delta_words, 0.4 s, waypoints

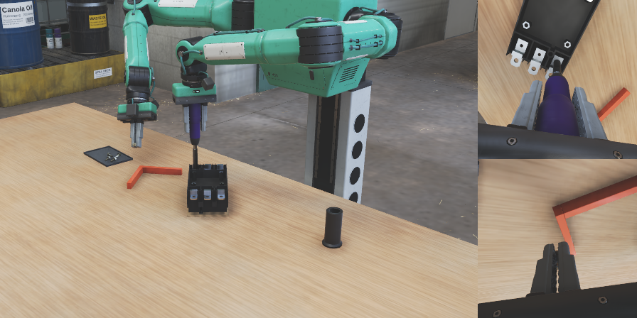R -303 634 1725, 2 84 -54, 96 -16 -22, 4. L -114 528 1575, 0 100 0, -96 0 -29, 34. Camera 1479, 0 37 93, 100 -1 0

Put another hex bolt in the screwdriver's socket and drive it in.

R right 35 up 6 near 30 tipnear 8 ccw 11 tipleft 8 close 4 L down 1 near 1 tipaway 0 close 34
